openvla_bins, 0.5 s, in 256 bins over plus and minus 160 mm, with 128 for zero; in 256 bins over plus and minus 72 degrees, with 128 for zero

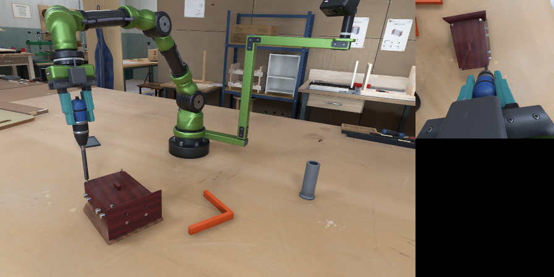R -307 -49 660, 11 97 20, -71 22 -67, 35. Camera 450, 5 -94 -35

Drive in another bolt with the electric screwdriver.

128 134 130 128 128 128 71
